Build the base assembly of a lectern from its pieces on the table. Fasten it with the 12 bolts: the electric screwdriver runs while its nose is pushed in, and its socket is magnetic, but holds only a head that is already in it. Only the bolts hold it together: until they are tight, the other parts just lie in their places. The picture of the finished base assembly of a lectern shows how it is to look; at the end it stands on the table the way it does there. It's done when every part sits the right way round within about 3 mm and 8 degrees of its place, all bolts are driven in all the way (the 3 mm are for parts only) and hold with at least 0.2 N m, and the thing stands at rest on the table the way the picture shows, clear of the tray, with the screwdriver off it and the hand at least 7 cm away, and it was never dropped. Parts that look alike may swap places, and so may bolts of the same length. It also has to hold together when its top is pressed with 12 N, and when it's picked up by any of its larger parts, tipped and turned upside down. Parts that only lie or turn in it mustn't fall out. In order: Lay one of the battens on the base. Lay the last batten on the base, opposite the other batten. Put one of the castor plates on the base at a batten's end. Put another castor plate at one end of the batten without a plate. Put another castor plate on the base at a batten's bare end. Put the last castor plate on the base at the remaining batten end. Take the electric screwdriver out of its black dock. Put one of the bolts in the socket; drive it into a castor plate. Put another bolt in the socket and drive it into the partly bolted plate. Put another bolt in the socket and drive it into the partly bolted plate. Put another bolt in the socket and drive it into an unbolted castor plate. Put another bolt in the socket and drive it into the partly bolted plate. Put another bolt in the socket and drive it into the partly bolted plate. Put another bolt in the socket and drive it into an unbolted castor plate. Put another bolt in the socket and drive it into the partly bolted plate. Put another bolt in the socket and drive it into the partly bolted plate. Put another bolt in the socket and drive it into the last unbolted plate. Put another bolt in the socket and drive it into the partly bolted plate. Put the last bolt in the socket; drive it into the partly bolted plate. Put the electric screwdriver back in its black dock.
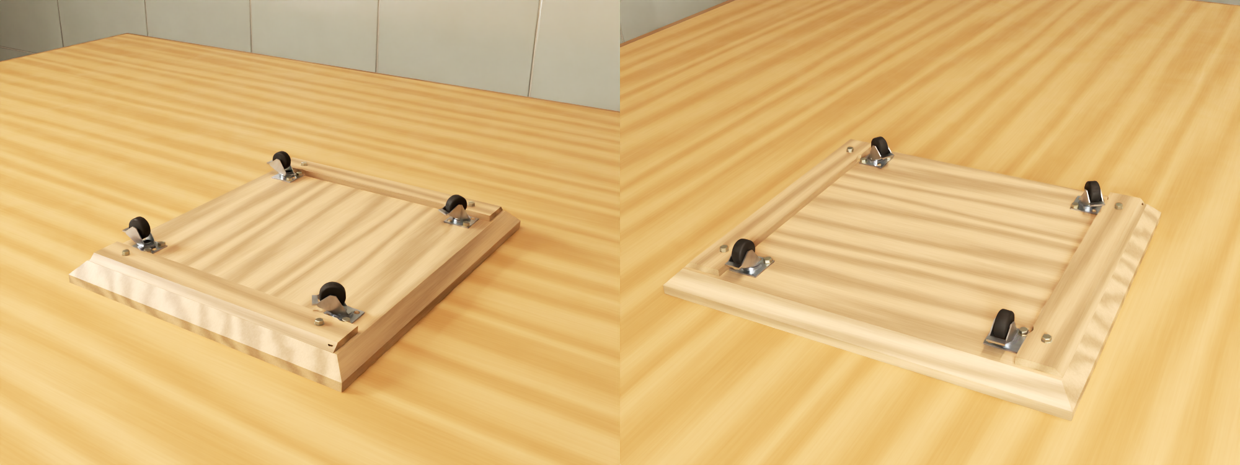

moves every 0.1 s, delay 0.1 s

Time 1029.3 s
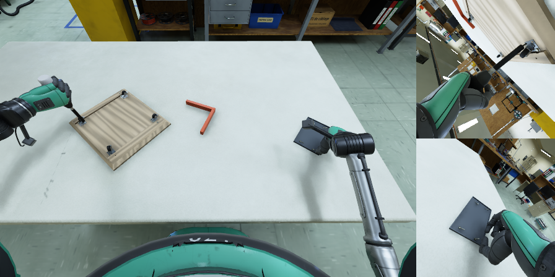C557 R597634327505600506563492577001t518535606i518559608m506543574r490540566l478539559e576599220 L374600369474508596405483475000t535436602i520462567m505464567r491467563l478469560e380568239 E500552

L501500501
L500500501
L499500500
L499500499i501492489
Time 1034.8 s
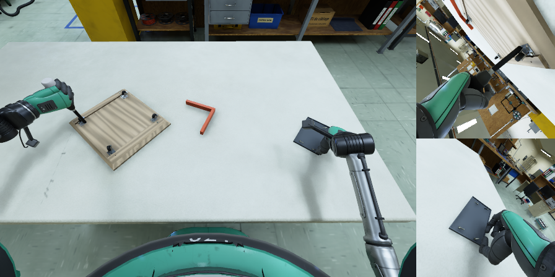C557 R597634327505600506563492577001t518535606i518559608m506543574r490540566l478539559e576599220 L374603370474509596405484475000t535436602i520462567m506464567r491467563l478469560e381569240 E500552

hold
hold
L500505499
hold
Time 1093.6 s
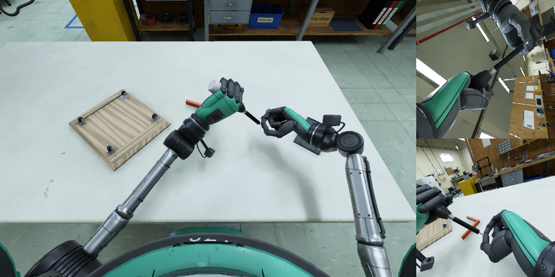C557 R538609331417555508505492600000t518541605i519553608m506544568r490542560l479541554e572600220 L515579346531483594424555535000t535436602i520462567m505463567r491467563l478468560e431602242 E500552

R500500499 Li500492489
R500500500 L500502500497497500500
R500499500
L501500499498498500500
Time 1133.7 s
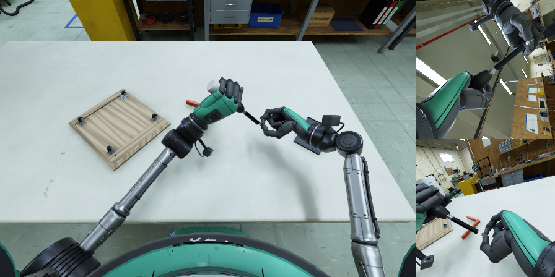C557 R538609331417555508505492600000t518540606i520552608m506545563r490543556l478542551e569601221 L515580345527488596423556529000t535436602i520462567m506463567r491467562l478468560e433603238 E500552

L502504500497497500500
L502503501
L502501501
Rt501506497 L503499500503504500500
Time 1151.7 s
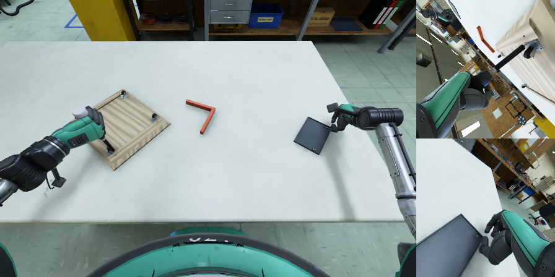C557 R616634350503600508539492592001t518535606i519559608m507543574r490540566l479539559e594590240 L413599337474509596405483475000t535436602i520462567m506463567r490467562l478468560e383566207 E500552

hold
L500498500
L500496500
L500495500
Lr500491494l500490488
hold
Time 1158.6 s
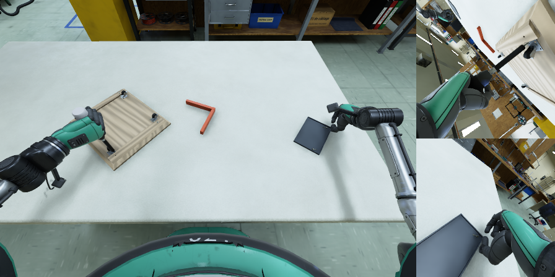C557 R616634350503600508539492592001t518535606i519559608m507543574r490540566l479539559e594590240 L413599337474509596405483475000t535436602i520462567m505463567r491467562l478468559e383566207 E500552

L498500500
L498500498m500491495r499491494
hold
L500500498
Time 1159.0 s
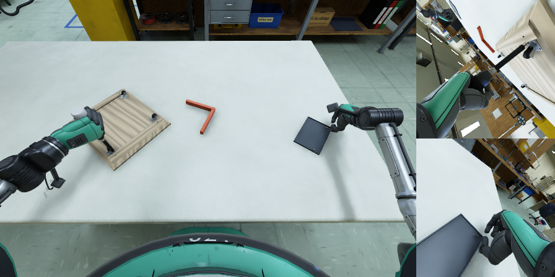C557 R616634350503600508539492592001t518535606i519559608m507543574r490540566l479539559e594590240 L412599336474509596405484475000t535436602i520462567m505463567r491467562l478468559e383566206 E500552

L502500499
L502500500l499490489
L502499502
L500500502
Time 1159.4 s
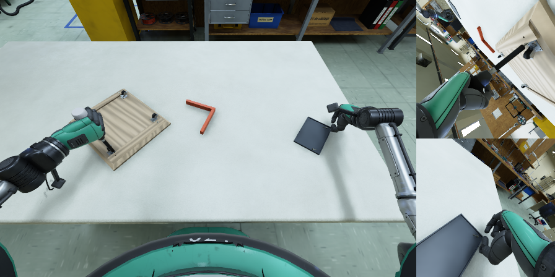C557 R616634350503600508539492592001t518535606i519559608m507543574r490540566l479539559e594590240 L413599336474509596405483475000t535436602i520462567m505463567r491467562l478468560e383566206 E500552

L499499502
L498499500m500492494
L498500499
L499500499
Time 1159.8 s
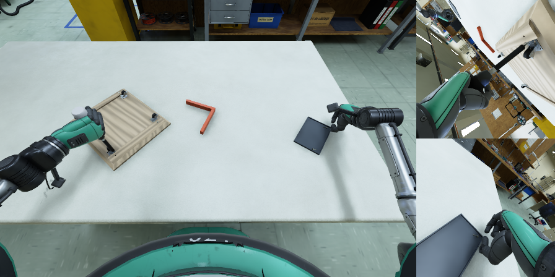C557 R616634350503600508539492592001t518535606i519559608m507543574r490540566l479539559e594590240 L412599337474509596405484475000t535436602i520462567m505463567r491467562l478468560e383566206 E500552

hold
L501500500
Ll500490488
hold
hold
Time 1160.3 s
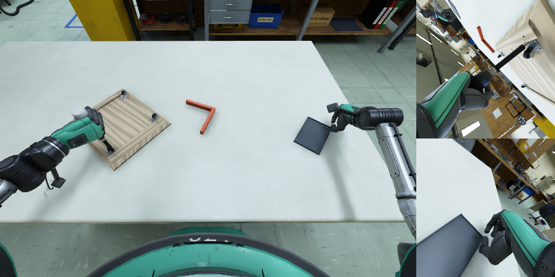C557 R616634350503600508539492592001t518535606i519559608m507543574r490540566l479539559e594590240 L412599337474509596405483475000t535436602i520462567m505463567r491467562l478468559e383566206 E500552

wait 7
L500499499
L500497499
L500495500
hold
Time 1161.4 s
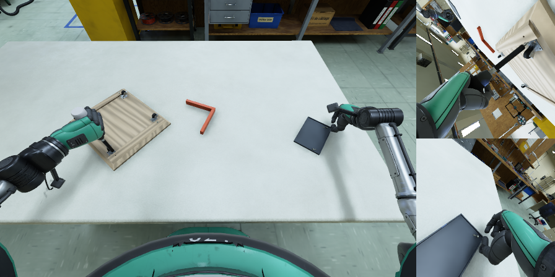C557 R616634350503600508539492592001t518535606i519559608m507543574r490540566l479539559e594590240 L412598336474509596405483475000t535436602i520462567m506463567r491467562l478468559e383565206 E500552

hold
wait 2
Li500493489l499490488
hold
L501500501
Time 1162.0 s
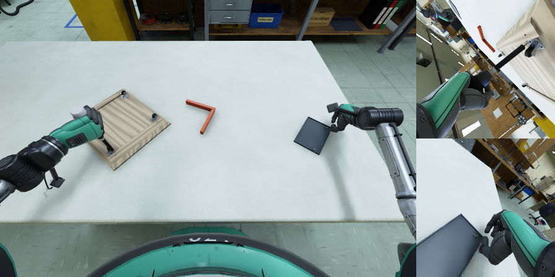C557 R616634350503600508539492592001t518535606i519559608m507543574r490540566l479539559e594590240 L412598336474508596405483475000t535436602i520462567m506463567r491467562l478468559e383565206 E500552

L502500503
L501500503
L500500501
L500501500
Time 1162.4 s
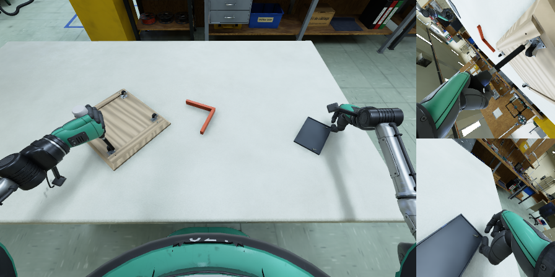C557 R616634350503600507539492592001t518535606i519559608m507543574r490540566l479539559e594590240 L413598337473508596405483475000t535436602i520462567m506463567r491467562l478468559e383566207 E500552

hold
L500500499
L500501499
L501501499l500490488
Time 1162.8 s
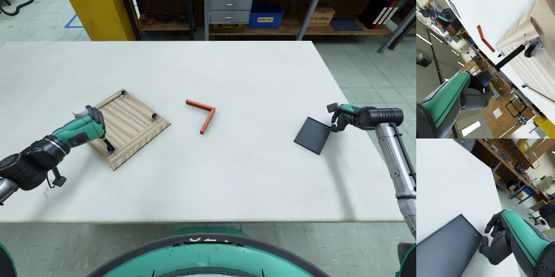C557 R616634350503600508539492592001t518535606i519559608m507543574r490540566l479539559e594590240 L413599337474508596405483475000t535436602i520462567m506463567r491467562l478468559e383566207 E500552

L501500500
L501501501
L500501502
L499500501
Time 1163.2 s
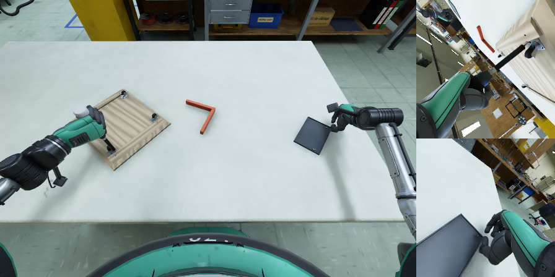C557 R616634350503600508539492592001t518535606i519559608m507543574r490540566l479539559e594590240 L413599338474509596405483475000t535436602i520462566m506463567r491467562l478468559e383566208 E500552

L498500499
hold
L499500498
L500500498
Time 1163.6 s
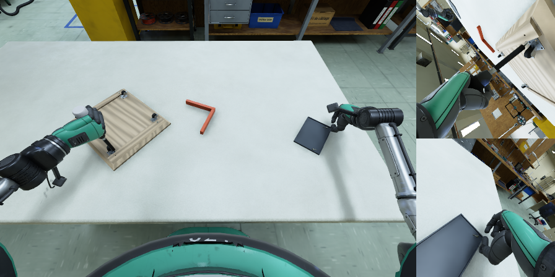C557 R616634350503600508539492592001t518535606i519559608m507543574r490540566l479539559e594590240 L413599337474509596405484475000t535436602i520462566m506463567r491467562l478468559e383566207 E500552

L501500499m500491495
L502500500
L502499501i501492490
L500499502
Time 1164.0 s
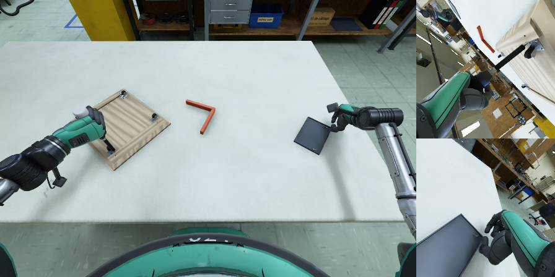C557 R616634350503600508539492592001t518535606i519559608m507543574r490540566l479539559e594590240 L413599337473509596405483475000t535436602i520462566m506463567r491467562l478468559e383566207 E500552

hold
L499500501
L499500499
hold
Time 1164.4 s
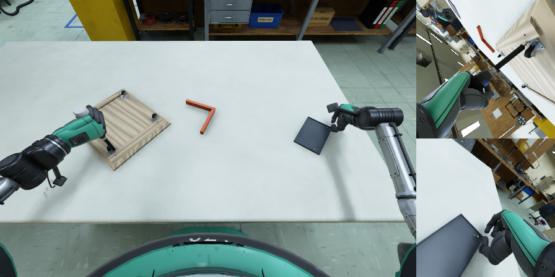C557 R616634350503600508539492592001t518535606i519559608m507543574r490540566l479539559e594590240 L413599338474509596405483475000t535436602i520462567m506463567r491467562l478468559e383566207 E500552

L500499499
hold
L500500500i500492490
Lm499492494
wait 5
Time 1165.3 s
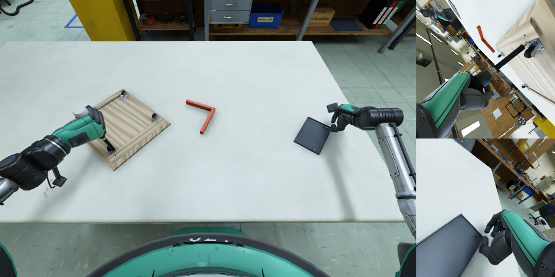C557 R616634350503600508539492592001t518535606i519559608m507543574r490540566l479539559e594590240 L413599337474509596405483475000t535436602i520462567m505463567r491467562l478468559e383566207 E500552

Ll499490489
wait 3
L500498500
L500495500
hold
hold
L501498499m500491495
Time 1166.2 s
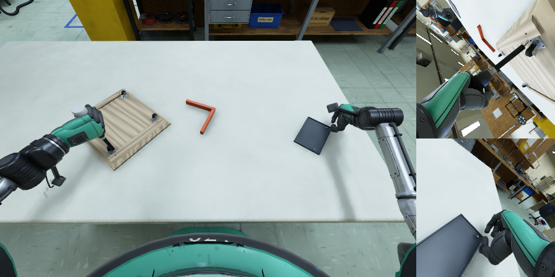C557 R616634350503600508539492592001t518535606i519559608m507543574r490540566l479539559e594590240 L413598337473509596405483475000t535436602i520462567m505463567r491467562l478468559e383566207 E500552

Ll500490488
hold
hold
hold
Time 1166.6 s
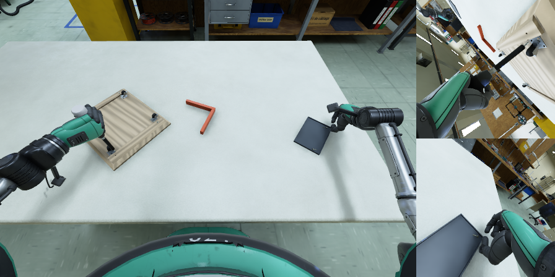C557 R616634350503600508539492592001t518535606i519559608m507543574r490540566l479539559e594590240 L413598337473508596405483475000t535436602i520462567m505463567r491467562l478468559e383566207 E500552

L498500499
Lm500492494
L498501499
hold
Li500493489
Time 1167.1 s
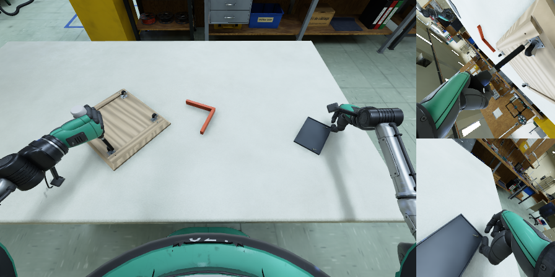C557 R616634350503600508539492592001t518535606i519559608m507543574r490540566l479539559e594590240 L412598337474508596405483475000t535436602i520462567m506463567r491467562l478468559e383566206 E500552

L500501500
L500501499
L501501499
L502500500
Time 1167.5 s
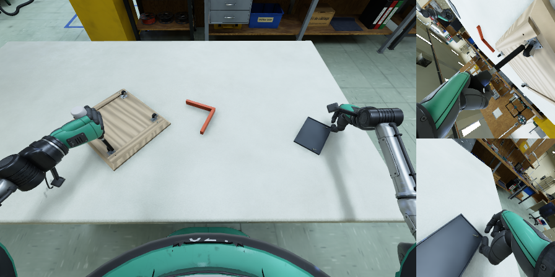C557 R616634350503600508539492592001t518535606i519559608m507543574r490540566l479539559e594590240 L412599337473508596405483475000t535436602i520462567m506463567r491467562l478468559e383566206 E500552

L501500501
L500500501
L499501501
L498501500
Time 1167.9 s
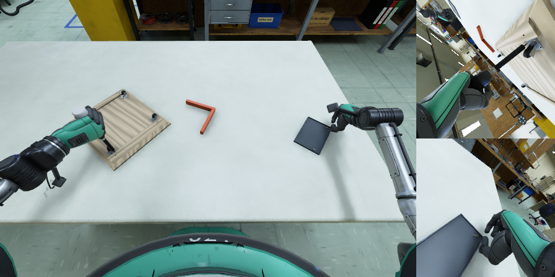C557 R616634350503600508539492592001t518535606i519559608m507543574r490540566l479539559e594590240 L412599337474509596405483475000t535436602i520462566m506463567r491467562l478468559e383566207 E500552

L498501499
L499500498
hold
L501499498
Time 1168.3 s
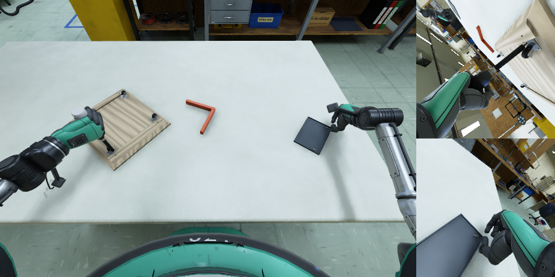C557 R616634350503600507539492592001t518535606i519559608m507543574r490540566l479539559e594590240 L412599337473509596405484475000t535436602i520462566m506463567r491467562l478468559e384567206 E500552

L502500499
L502500501
L501500502
L499501502
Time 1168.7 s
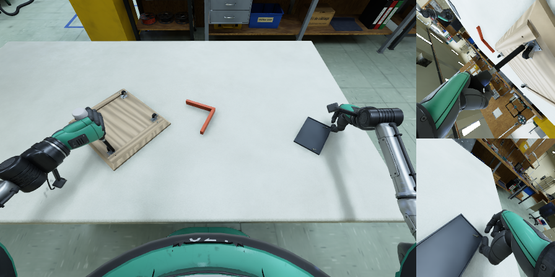C557 R616634350503600508539492592001t518535606i519559608m507543574r490540566l479539559e594590240 L412600337473508596405483475000t535436602i520462566m506463567r491467562l478468559e384567206 E500552

Li501492490
L499500499
hold
L500501499
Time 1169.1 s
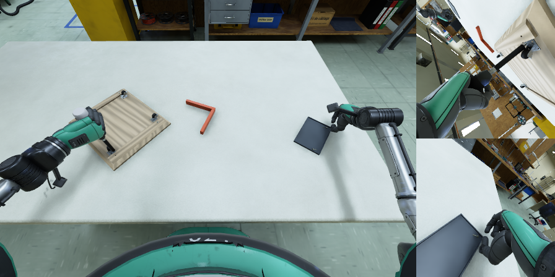C557 R616634350503600508539492592001t518535606i519559608m507543574r490540566l479539559e594590240 L412600337473509596405484475000t535436602i520462567m506463567r491467562l478468559e384567206 E500552

hold
Ll500490489
L500500500
hold
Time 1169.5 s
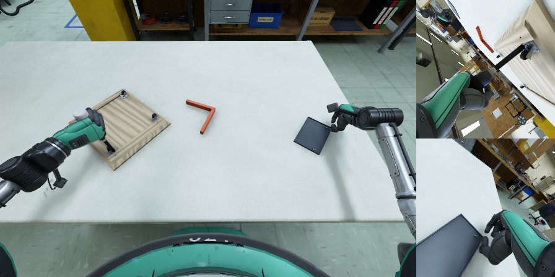C557 R616634350503600508539492592001t518535606i519559608m507543574r490540566l479539559e594590240 L412601337473509596405484475000t535436602i520462567m506463567r491467562l478468559e384568206 E500552

Ll499490489
hold
Li500492490
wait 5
L500501500
L500502500
L500503499m499491495
L500504499
hold
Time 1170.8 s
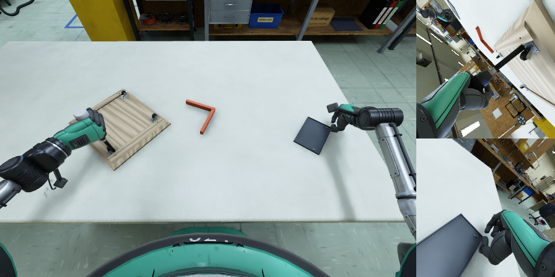C557 R616634350503600508539492592001t518535606i519559608m507543574r490540566l479539559e594590240 L412601337474509596405483475000t535436602i520462567m505463567r491467562l478468560e384568207 E500552

hold
Li500493489
hold
Lm500492494
L499503500
L499504500l500490488
hold
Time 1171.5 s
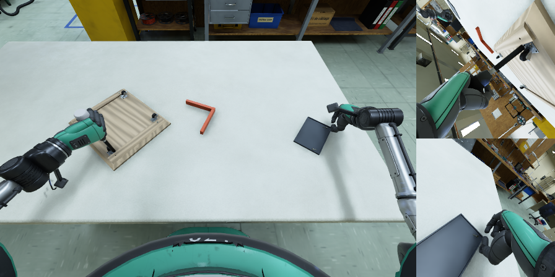C557 R616634350503600508539492592001t518535606i519559608m507543574r490540566l479539559e594590240 L412602337474509596404484475000t535436602i520462567m505463567r491467562l478468560e384568207 E500552

hold
hold
L499504499
Lm500492494
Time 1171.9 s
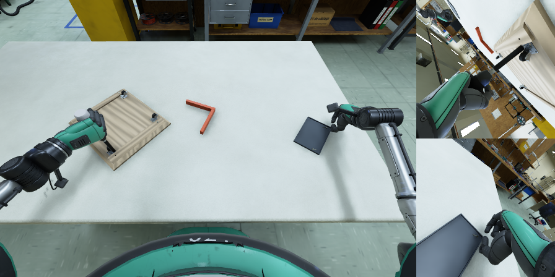C557 R616634350503600508539492592001t518535606i519559608m507543574r490540566l479539559e594590240 L412602337474509596404484475000t535436602i520462567m505463567r491467562l478468559e384568207 E500552

hold
hold
hold
R498501501
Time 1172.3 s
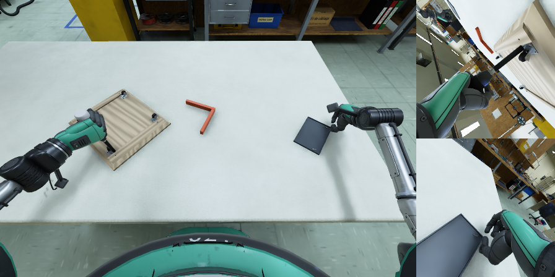C557 R616634350503600508539492592001t518535606i519559608m507543574r490540566l479539559e594590240 L412602337474509596404484475000t535436602i520462567m505463567r491467562l478468559e384568207 E500552

R496503502500499500500 L499504499
R494506502500498500500 Li501493489
R492508503500497500500
R493508503
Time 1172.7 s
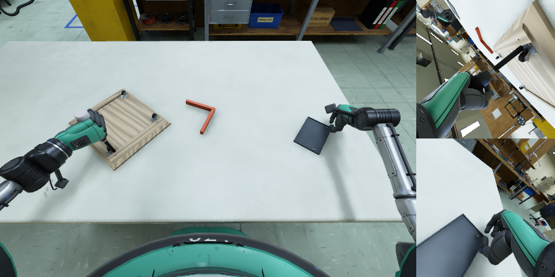C557 R614636351503600508537492593001t518535606i519559608m507543574r490540566l479539559e593591241 L412602337474509596404484475000t535436602i520462567m505463567r491467562l478468559e384568207 E500552

R496508502
R498506501 L500504499m500491495
R499504501
R500502500
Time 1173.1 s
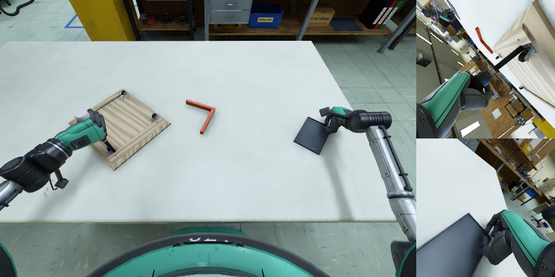C557 R612639352503600508536492593001t518535606i519559608m507543574r490540566l479539559e592591241 L412602337474509596404484475000t535436602i520462566m505463567r491467562l478468559e384568207 E500552

hold
Lr498491494
L499504499
hold
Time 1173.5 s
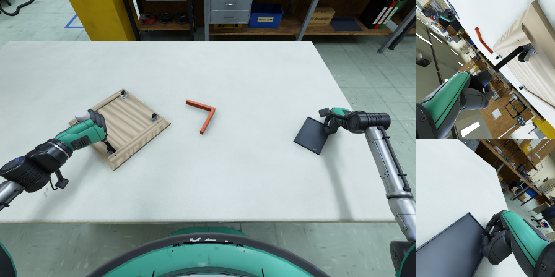C557 R613639352503600508536492593001t518535606i519559608m507543574r490540566l479539559e592591241 L412602337474509596404484475000t535436602i520462567m506463567r490467562l478468559e384568207 E500552

hold
R499500500
R499502500 Li500492490
R499503501 Lr499491493
